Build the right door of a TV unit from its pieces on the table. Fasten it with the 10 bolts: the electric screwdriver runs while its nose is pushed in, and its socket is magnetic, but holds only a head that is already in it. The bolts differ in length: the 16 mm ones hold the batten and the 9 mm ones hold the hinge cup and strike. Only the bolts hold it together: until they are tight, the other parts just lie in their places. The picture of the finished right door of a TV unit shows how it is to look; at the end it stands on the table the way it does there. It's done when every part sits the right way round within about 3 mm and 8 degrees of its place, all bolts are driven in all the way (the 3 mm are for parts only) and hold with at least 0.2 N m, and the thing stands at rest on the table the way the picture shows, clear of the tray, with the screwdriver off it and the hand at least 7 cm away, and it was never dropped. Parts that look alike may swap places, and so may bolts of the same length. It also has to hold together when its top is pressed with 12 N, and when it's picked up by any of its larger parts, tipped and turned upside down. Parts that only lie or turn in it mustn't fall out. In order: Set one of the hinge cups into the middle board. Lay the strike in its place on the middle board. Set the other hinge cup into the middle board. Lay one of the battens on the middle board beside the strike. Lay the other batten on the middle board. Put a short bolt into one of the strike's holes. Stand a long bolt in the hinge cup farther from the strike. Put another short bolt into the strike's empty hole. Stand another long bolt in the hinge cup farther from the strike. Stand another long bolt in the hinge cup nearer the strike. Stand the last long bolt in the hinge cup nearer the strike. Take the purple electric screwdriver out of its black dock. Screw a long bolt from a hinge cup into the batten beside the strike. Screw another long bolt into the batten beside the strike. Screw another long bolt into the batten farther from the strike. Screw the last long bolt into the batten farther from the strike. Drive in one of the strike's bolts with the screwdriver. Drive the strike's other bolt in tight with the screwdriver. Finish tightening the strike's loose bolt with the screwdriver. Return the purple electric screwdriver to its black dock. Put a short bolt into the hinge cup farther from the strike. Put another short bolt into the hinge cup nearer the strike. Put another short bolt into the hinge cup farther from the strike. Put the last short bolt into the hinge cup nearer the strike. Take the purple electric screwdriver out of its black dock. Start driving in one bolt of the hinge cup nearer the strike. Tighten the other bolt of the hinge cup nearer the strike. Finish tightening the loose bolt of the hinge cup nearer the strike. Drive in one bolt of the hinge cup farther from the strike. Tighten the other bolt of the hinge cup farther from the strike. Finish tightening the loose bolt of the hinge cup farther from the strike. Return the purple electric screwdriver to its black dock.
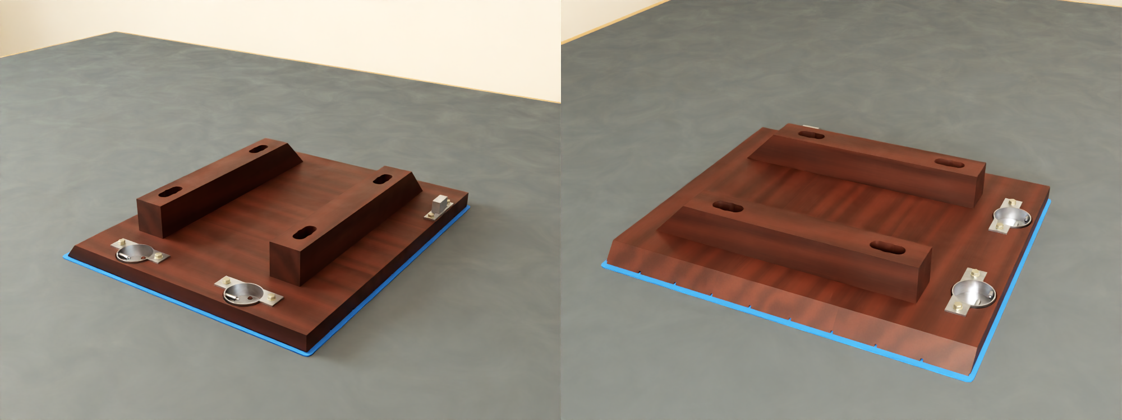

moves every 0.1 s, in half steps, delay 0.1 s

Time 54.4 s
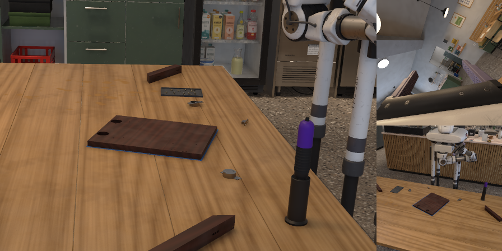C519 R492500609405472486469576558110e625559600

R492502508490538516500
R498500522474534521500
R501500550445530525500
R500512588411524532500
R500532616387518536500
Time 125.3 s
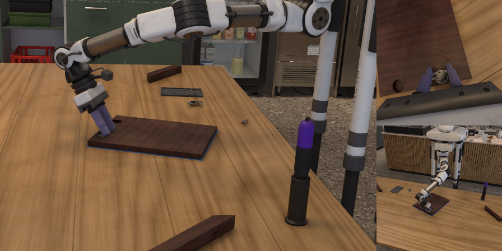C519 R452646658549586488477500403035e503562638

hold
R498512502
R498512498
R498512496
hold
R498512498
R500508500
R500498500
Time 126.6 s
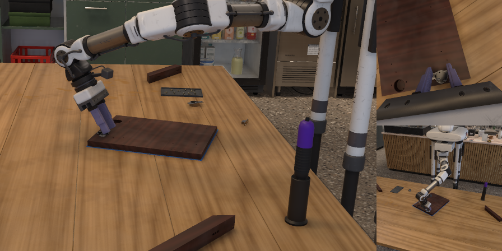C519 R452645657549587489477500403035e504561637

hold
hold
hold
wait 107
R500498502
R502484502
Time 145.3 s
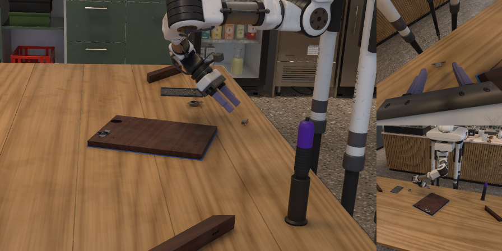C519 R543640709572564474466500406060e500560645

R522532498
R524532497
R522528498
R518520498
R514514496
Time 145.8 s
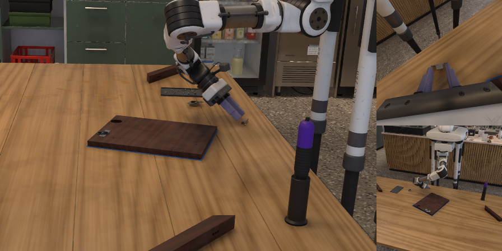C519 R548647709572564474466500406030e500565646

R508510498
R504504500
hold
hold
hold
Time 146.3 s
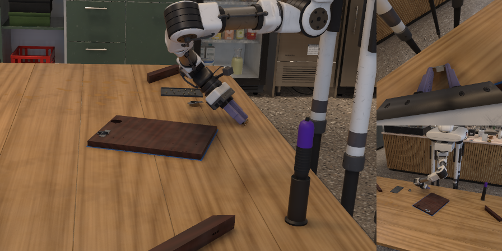C519 R550650708572564474466500406030e500566646

hold
hold
hold
hold
hold
hold
hold
hold
hold
hold
R500500500500500500470
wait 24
R498490498
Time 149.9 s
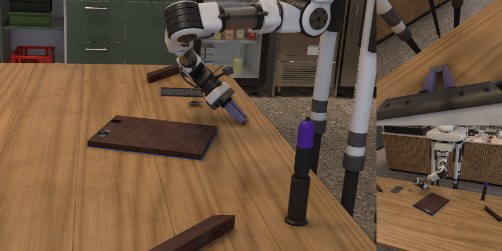C519 R550649708572564474466500406016e500566646

R498474498
R482466490502494506500
R460466481504488512500
R435478467504482516500
R421490456504478520500
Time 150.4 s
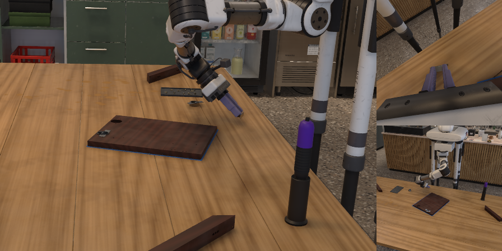C519 R544643705569569479471500404016e502559640

R409498448505476524500e552460425
R405498446505476526500
R407496446503476526500
R409494446503474526500
R411494448501474526500
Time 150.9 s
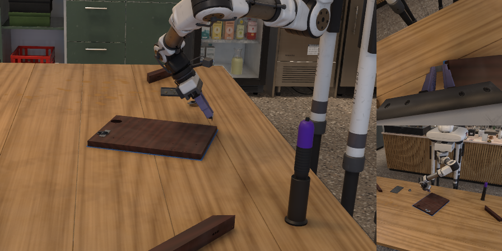C519 R521642692556583496493500400016e515549623

R413494450499476526500
R411494452499476526500
R407494454497476526500
R407494454497474526500
R409492454495474526500
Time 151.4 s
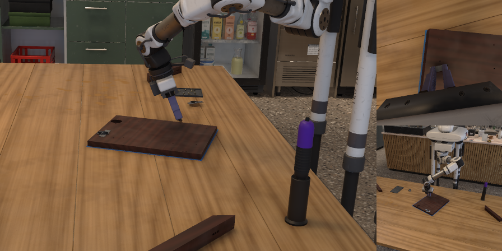C519 R497640680535594505515500401016e525542615

R417490452493474526500
R425492450493474526500
R439494449491474526500e524496479
R453496451489472526500e527508473
R467498455489472526500
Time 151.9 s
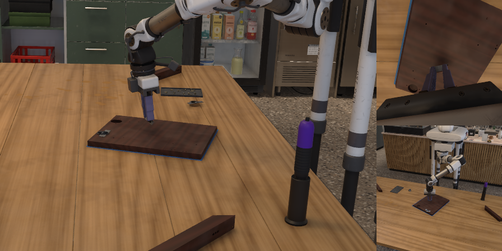C519 R477638667511599504539500408016e530538612

R475498457489472524500e528490485
R485494456486472522500e530496483
R495494458484472522500e530504479
R505494462482472522500e530510477
R509494464480472522500
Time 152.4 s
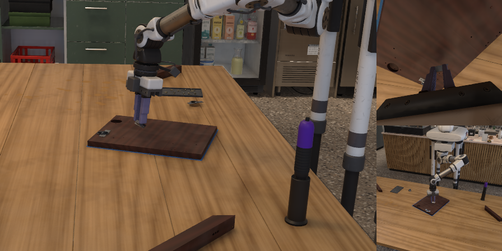C519 R473637656490599492561500421016e537538606

R517496468480472520500e520494492
R527496467480472518500e522510486
R535494469478472518500e520516484
R541494467478472516500
R545494469476472515500
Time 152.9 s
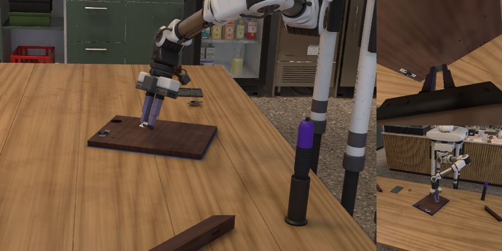C519 R479636647477593471579500439016e543539602

R547494469476472515500
R545494469476472515500e496514498
R547494469474472513500e496534492
R547498469474470511500
R547502469474472509500
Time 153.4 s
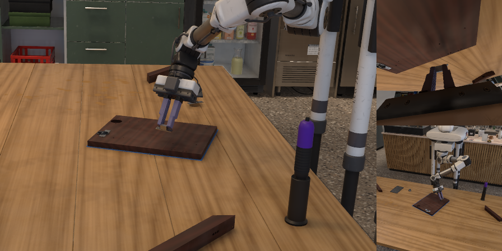C519 R491635639476581446592501460016e544541601

R543514471474474507500
R536526477476476505500
R524534487484484502500
R512534494
R506524498
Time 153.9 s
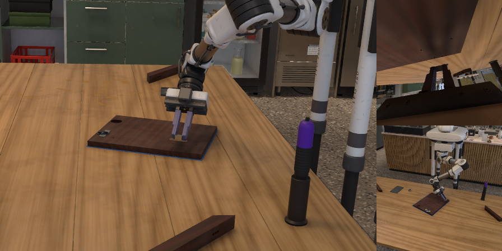C519 R500640633485568428598500479016e536549604

R502510500
hold
hold
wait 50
R500502500
R498504498502500500500
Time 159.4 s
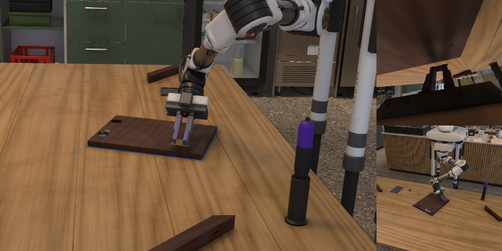C519 R500642633485568429598500478016e535552604

R498508498
R498510496
R498510496502500500500
R496510496
R498508498502500500500
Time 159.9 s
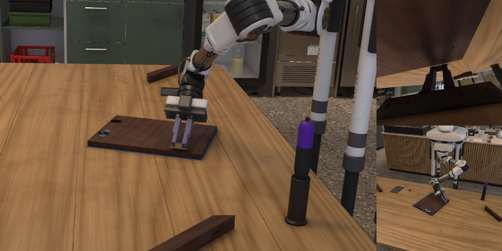C519 R500645632485569430598500479016e536553603

R500506498
R500504498
hold
hold
R502502500
hold
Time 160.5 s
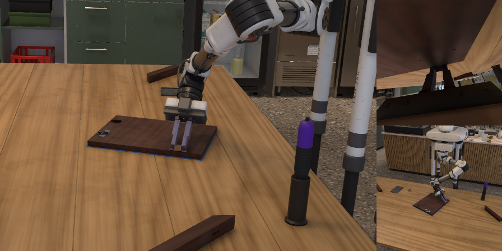C519 R499646632485570430598500479016e536553603

hold
R500502502
R500502500
R500504500
R500504498
hold
R500504500
hold
R500506500
R500508498
hold
R500500500500500500500
hold
R500500500502500500500
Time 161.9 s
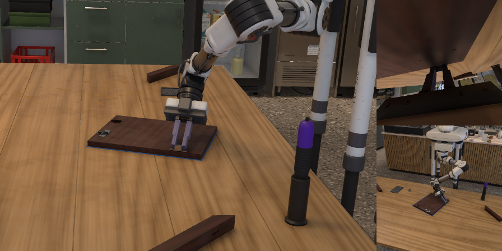C519 R500646632485569429598500479016e536554603

hold
hold
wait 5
R500504498
R500506498
R500508498
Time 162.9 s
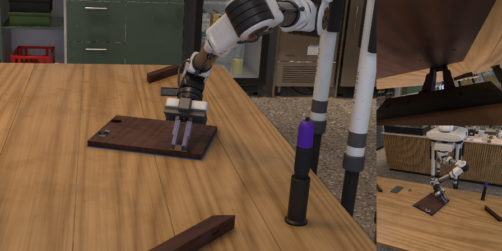C519 R500646632485570430598500479016e536554603

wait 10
R498506500
hold
R496508500
hold
hold
hold
hold
hold
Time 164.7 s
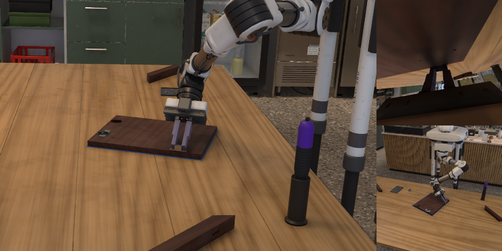C519 R499646632485569429598500479016e536554603

R498506500
hold
hold
R500506500502500500500
R502506500
hold
hold
R504506500
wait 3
R504506500
hold
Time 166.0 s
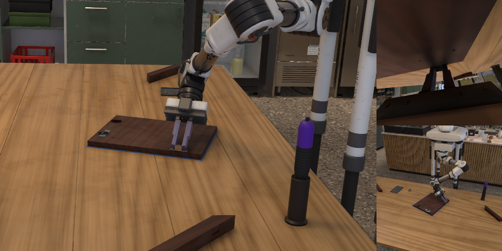C519 R500646632484569429598500479016e536554603

R504506498
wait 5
R500506496
hold
hold
hold
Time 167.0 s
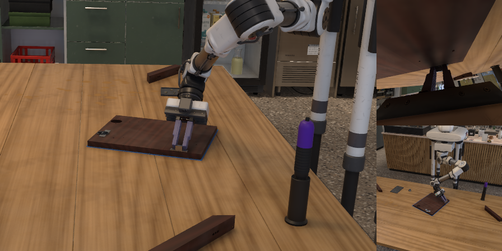C519 R500646632485570430598500479016e536554603

R498506496
hold
R498506498
R496506498
hold
R496506496
hold
R496504496
R500502498500500500500
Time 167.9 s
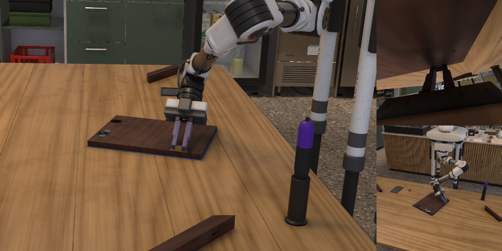C519 R500646632485570430598500479016e536554603

hold
hold
hold
hold
hold
hold
hold
hold
R498502496
R498504496
hold
hold
R498506496
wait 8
R498506496502500500515
hold
hold
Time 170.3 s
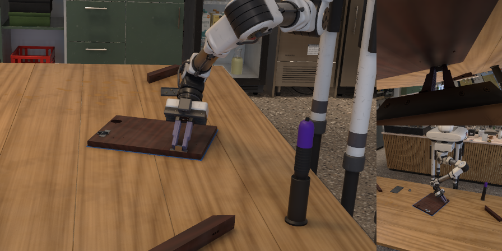C519 R500646632485570430598500479016e536554603

hold
R498506496
hold
hold
R500506498
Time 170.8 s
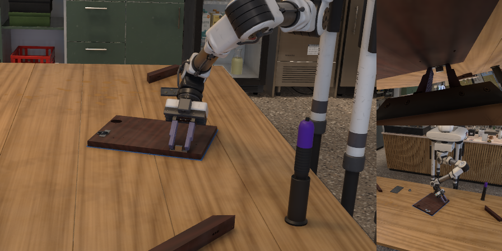C519 R500646631485570430598500479031e536554603

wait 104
R500504502
R502494510
R502480522502502500540
R497464538502508500540
R489460552504514498540
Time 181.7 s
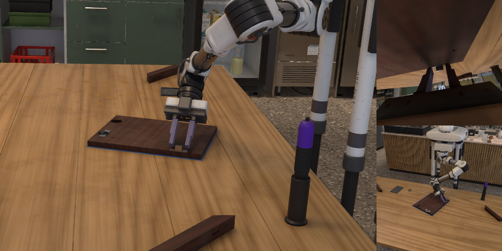C519 R500645633485570430598500479031e536554603

R475466563508524496540
R463472567512532496539
R458474571514536496500
R456476573514538494500
R454482571512538494500
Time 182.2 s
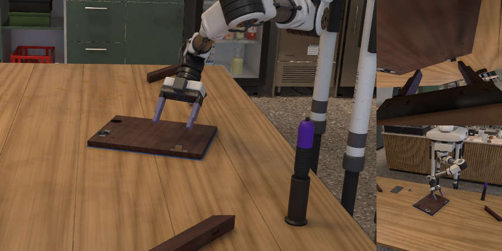C519 R493636649472576441590500457092e531548607

R453484569512538492500
R453482567512538492500e486480516
R455478569512538492500
R457478569510536492500
R460480571510536490500
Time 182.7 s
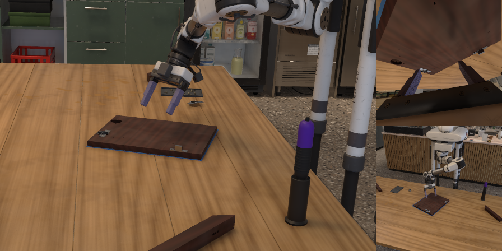C519 R482631668461583461571500429092e527544612

R462482571510538490500
R465484569508538490500
R473486567508536488500
R483488564508536488500
R489492562506536488500
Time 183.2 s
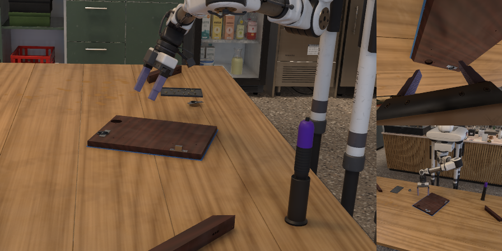C519 R473626686460590480544500410092e522542616

R495494560504536488500
R499496562504538486500
R503498562504538486500
R513500562502536486500
R521502560502536486500
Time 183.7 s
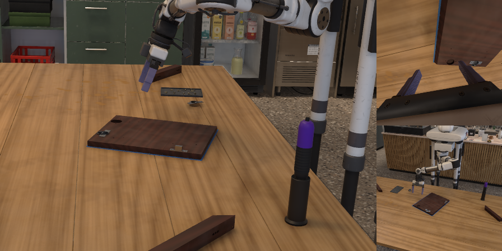C519 R472624702468594496511500401092e517543621

R527504559500536486500
R529508557500536486500
R537512557498536486500
R545514555498536486500
R549516553498538486500
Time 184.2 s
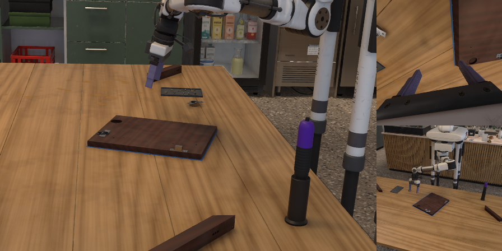C519 R479626717480598504479500402092e510546629

R551518549496538488500
R551520549494536488500
R553520549494536488500
R553518555494536488500
R555516557492538488500
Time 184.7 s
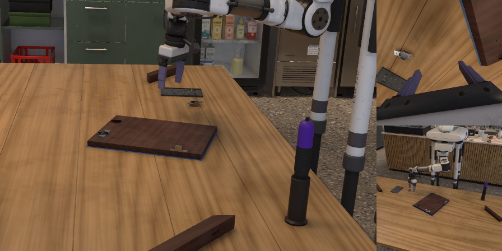C519 R493630730493600504447500415092e503549641

R553516555492538488500
R551518551492536488500
R551518551490534490500
R549516547490532492500
R539510535494524496500
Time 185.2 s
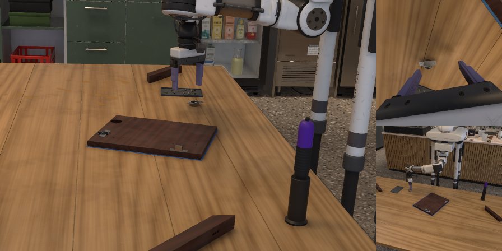C519 R506635744503600497422500437092e496553659

R526506519496516496500
R514502510498508498500
R504502504
hold
hold
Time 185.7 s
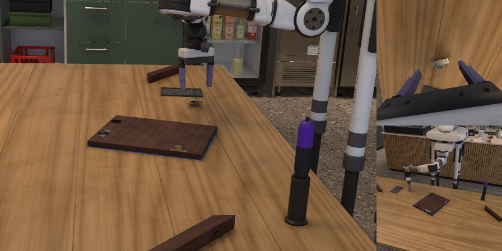C519 R513636749505600492415500448092e494554668

hold
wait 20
R500502500500500500478
R500514500
R502526502
R500538500
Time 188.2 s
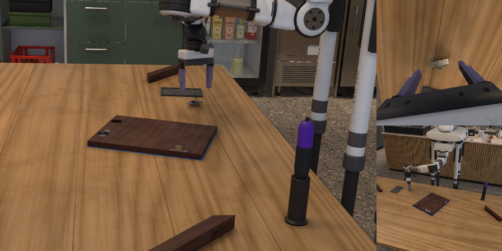C519 R513638749505600493415500448092e494555668

R498542498
R498540498
R500534500
R500526500
R502520498
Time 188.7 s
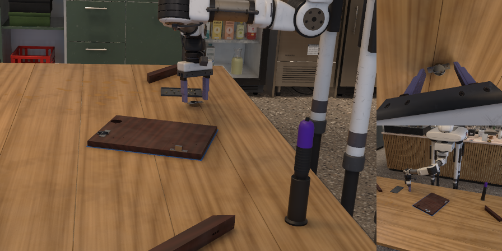C519 R512648749505600493415500448070e494560669

hold
R500502500
hold
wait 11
R500500500500498500460
R500500500500498500460
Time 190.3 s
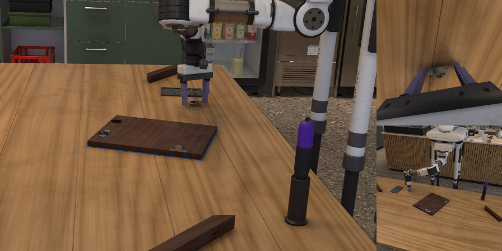C519 R512650749505600493415500448070e494562670

R500500500500500500460
hold
hold
R500500500500500500460
R500500500500500500490
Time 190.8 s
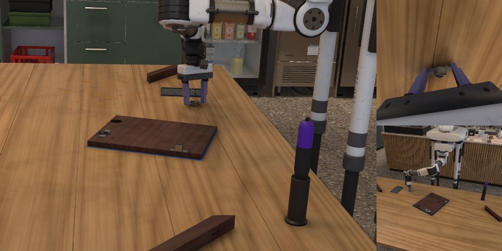C519 R512650749505600493415500447056e494562670

R500500500500500500490
R500500500500500500490
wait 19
R500496500
R500482500
R494470494500498500500
R478464478500492500500
R461466459500484500500
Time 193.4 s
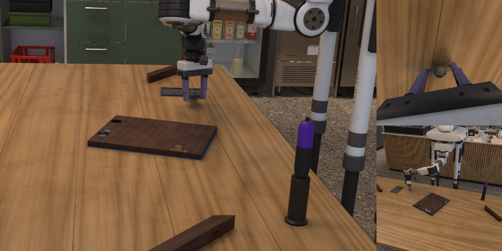C519 R512646748505600493416500446056e494560669

R447476441500478500500
R438486429498474500500
R432492423498472500500
R430494423498472500500
R432494423500472500500
